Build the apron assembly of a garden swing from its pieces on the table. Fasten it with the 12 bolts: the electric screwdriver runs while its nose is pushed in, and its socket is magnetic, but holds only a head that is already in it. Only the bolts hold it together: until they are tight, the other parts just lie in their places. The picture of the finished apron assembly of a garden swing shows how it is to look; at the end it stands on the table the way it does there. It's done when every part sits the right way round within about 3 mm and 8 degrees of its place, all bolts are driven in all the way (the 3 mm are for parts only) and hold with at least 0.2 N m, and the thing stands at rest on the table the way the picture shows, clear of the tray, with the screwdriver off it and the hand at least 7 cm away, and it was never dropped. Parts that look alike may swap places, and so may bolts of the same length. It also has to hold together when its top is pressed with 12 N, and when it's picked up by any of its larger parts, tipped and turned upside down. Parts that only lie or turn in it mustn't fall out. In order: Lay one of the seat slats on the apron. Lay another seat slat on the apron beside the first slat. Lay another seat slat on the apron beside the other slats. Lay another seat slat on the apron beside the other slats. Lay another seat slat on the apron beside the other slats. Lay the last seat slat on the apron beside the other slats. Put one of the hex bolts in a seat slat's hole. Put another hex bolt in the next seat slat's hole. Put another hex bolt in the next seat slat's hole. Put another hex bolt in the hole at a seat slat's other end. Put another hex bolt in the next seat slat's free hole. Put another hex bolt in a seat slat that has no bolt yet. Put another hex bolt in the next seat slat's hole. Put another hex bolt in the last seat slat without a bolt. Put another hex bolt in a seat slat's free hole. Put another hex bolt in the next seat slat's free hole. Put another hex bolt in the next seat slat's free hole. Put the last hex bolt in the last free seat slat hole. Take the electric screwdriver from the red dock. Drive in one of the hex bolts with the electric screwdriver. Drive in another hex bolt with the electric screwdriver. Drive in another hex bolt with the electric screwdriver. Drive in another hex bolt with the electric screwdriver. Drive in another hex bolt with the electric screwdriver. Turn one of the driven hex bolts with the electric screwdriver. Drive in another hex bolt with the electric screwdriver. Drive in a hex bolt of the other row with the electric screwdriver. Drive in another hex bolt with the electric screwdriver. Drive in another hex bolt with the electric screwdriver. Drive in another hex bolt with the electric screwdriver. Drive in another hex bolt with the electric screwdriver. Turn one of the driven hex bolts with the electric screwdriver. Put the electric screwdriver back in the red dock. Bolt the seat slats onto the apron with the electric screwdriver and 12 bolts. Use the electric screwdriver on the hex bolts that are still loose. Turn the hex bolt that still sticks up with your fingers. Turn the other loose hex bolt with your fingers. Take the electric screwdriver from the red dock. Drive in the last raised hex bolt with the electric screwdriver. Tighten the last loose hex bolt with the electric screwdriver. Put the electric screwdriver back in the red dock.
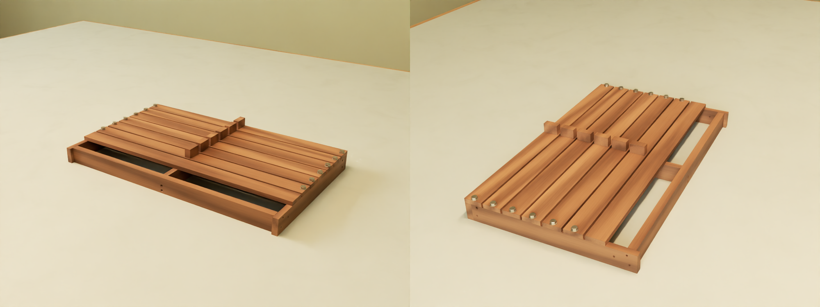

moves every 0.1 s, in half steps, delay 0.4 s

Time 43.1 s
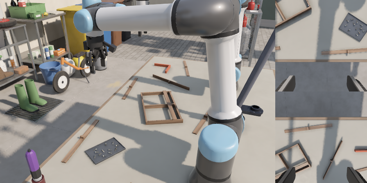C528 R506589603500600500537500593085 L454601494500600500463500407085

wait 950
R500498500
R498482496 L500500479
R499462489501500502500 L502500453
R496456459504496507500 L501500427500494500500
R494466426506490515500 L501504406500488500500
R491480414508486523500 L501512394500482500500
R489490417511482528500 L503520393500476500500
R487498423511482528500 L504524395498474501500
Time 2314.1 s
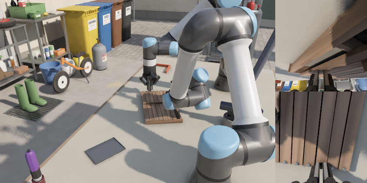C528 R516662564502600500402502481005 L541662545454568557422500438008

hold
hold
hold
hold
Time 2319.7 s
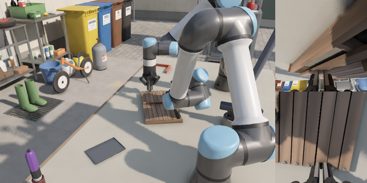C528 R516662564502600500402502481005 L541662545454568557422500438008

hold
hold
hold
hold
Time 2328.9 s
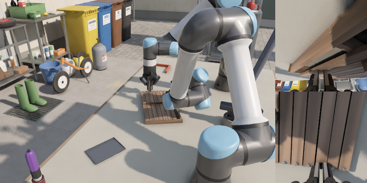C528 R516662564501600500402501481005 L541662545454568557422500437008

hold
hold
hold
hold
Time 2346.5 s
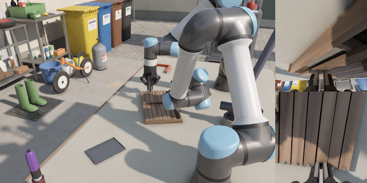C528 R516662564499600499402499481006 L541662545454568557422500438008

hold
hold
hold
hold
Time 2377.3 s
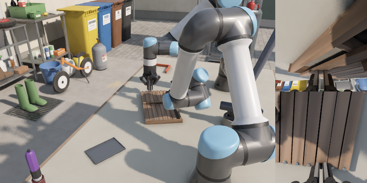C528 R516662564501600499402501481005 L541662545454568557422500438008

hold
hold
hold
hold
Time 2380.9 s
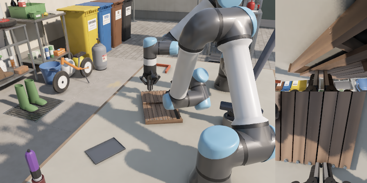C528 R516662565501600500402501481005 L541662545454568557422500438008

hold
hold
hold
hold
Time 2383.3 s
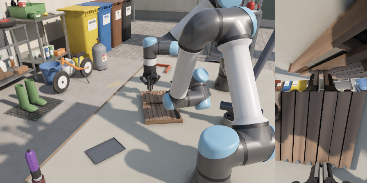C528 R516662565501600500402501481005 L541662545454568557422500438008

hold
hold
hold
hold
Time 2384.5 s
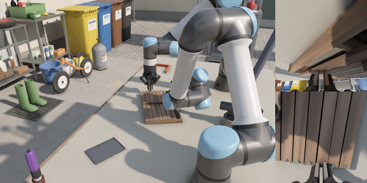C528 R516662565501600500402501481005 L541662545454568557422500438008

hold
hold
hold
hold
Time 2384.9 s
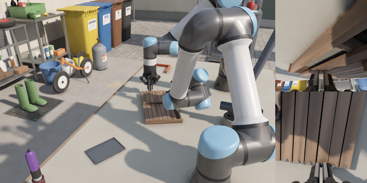C528 R516662565501600500402501481005 L541662545454568557422500438008

hold
hold
hold
hold
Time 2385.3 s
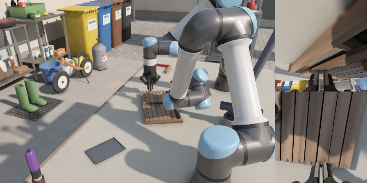C528 R516662565501600500402501481005 L541662545454568557422500438008

hold
hold
hold
hold
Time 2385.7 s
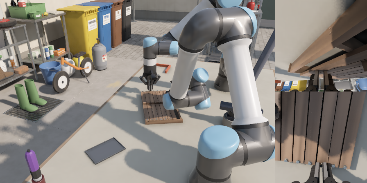C528 R516662565501600500402501481005 L541662545454568557422500438008

hold
hold
hold
hold
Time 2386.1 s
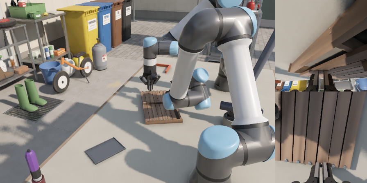C528 R516662565501600500402501481005 L541662545454568557422500438008

hold
hold
hold
hold
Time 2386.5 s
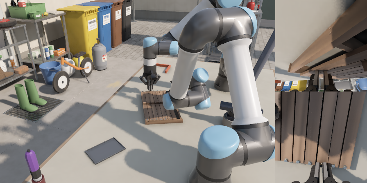C528 R516662565501600500402501481005 L541662545454568557422500438008

hold
hold
hold
hold
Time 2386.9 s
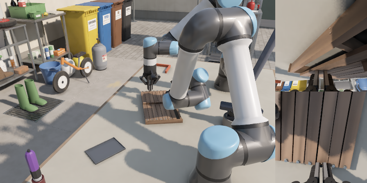C528 R516662565501600500402501481005 L541662545454568557422500438008

hold
hold
hold
hold
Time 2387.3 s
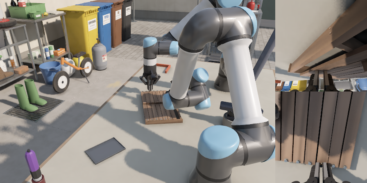C528 R516662565501600500402501481005 L541662545454568557422500438008

hold
hold
hold
hold
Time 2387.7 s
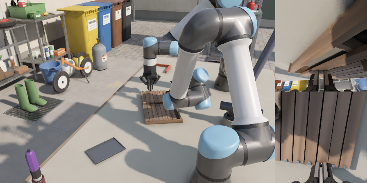C528 R516662565501600500402501481005 L541662545454568557422500438008

hold
hold
hold
hold
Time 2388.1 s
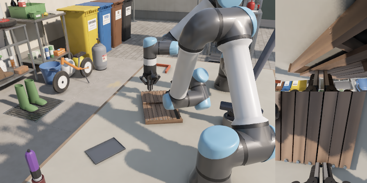C528 R516662565501600500402501481005 L541662545454568557422500438008

hold
hold
hold
hold
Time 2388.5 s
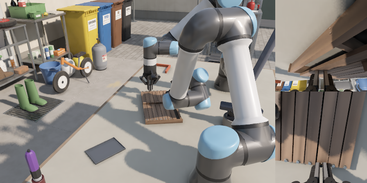C528 R516662565501600500402501481005 L541662545454568557422500438008

hold
hold
hold
hold
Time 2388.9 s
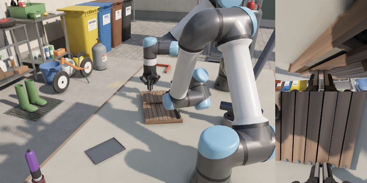C528 R516662565501600500402501481005 L541662545454568557422500438008

hold
hold
hold
hold
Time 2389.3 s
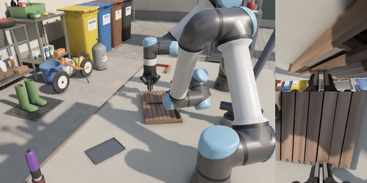C528 R516662565501600500402501481005 L541662545454568557422500438008

R497502499
hold
hold
hold
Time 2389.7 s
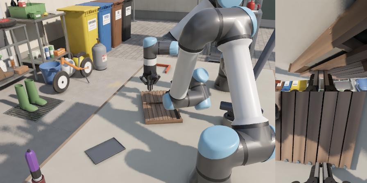C528 R516662565501600500402501481005 L541662545454568557422500438008

hold
hold
hold
hold
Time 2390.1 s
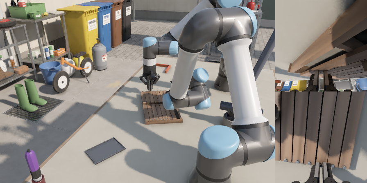C528 R516662565501600500402501481005 L541662545454568557422500438008

hold
hold
hold
hold
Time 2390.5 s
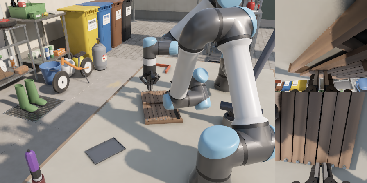C528 R516662565501600500402501481005 L541662545454568557422500438008

hold
hold
hold
hold
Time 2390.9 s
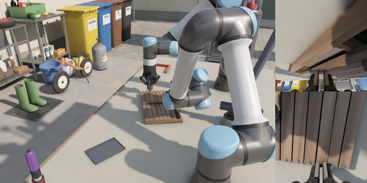C528 R516662565501600500402501481005 L541662545454568557422500438008

hold
hold
hold
hold
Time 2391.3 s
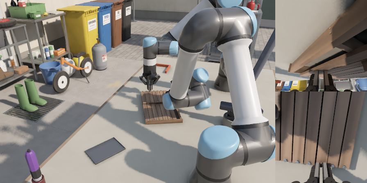C528 R516662565501600500402501481005 L541662545454568557422500438008

hold
hold
hold
hold
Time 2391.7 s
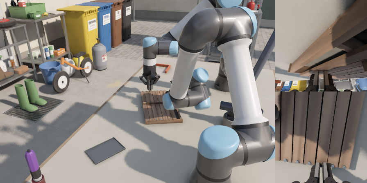C528 R516662565501600500402501481005 L541662545454568557422500438008

hold
hold
hold
hold
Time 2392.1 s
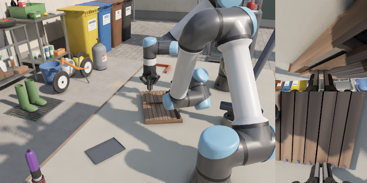C528 R516662565501600500402501481005 L541662545454568557422500438008

hold
hold
hold
hold
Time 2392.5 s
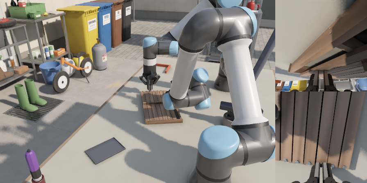C528 R516662565501600500402501481005 L541662545454568557422500438008

hold
hold
hold
hold
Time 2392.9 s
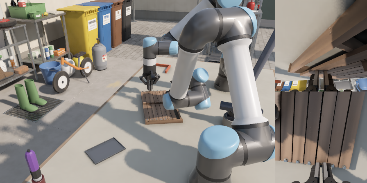C528 R516662565501600500402501481005 L541662545454568557422500438008

hold
hold
hold
hold
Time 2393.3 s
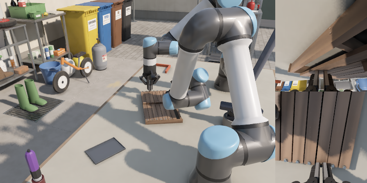C528 R516662565501600500402501481005 L541662545454568557422500438008

hold
hold
hold
hold
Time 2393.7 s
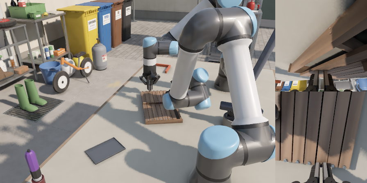C528 R516662565501600500402501481005 L541662545454568557422500438008

hold
hold
hold
hold
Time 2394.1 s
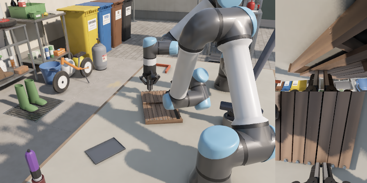C528 R516662565501600500402501481005 L541662545454568557422500438008

hold
hold
hold
hold
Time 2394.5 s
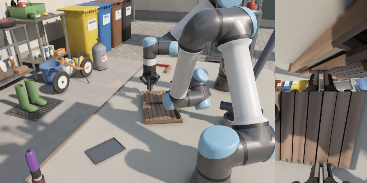C528 R516662565501600500402501481005 L541662545454568557422500438008

hold
hold
hold
hold
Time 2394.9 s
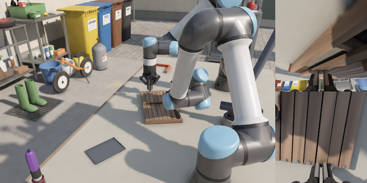C528 R516662565501600500402501481005 L541662545454568557422500438008

hold
hold
hold
hold
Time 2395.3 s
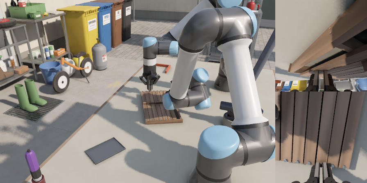C528 R516662565501600500402501481005 L541662545454568557422500438008

hold
hold
hold
hold
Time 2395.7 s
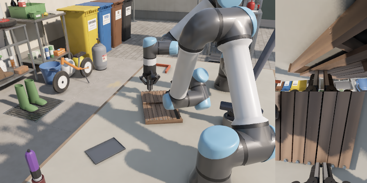C528 R516662565501600500402501481005 L541662545454568557422500438008

hold
hold
hold
hold
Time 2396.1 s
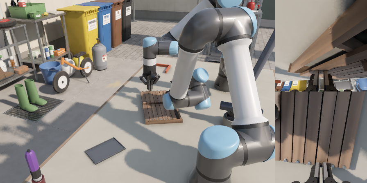C528 R516662565501600500402501481005 L541662545454568557422500438008

hold
hold
hold
hold
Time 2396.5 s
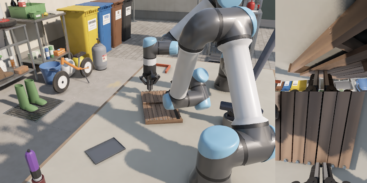C528 R516662565501600500402501481005 L541662545454568557422500438008

hold
hold
hold
hold
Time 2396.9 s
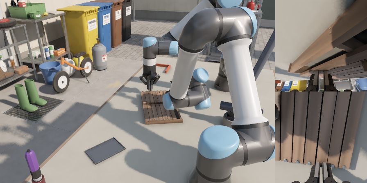C528 R516662565501600500402501481005 L541662545454568557422500438008

hold
hold
hold
hold
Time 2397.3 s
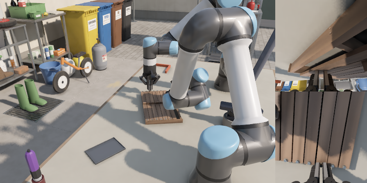C528 R516662565501600500402501481005 L541662545454568557422500438008

hold
hold
hold
hold
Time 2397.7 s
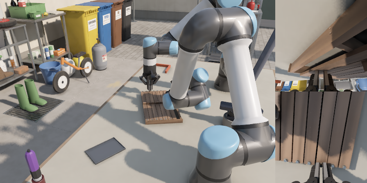C528 R516662565501600500402501481005 L541662545454568557422500438008

hold
hold
hold
hold
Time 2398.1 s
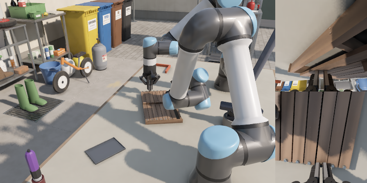C528 R516662565501600500402501481005 L541662545454568557422500438008

hold
hold
hold
hold
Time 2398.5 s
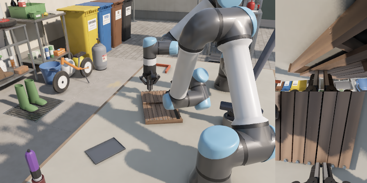C528 R516662565501600500402501481005 L541662545454568557422500438008

hold
hold
hold
hold
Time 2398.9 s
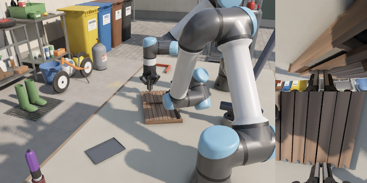C528 R516662565501600500402501481005 L541662545454568557422500438008

hold
hold
hold
hold
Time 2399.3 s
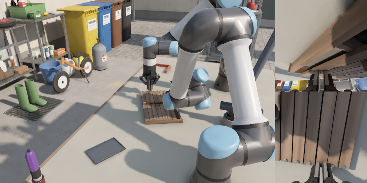C528 R516662565501600500402501481005 L541662545454568557422500438008

hold
hold
hold
hold
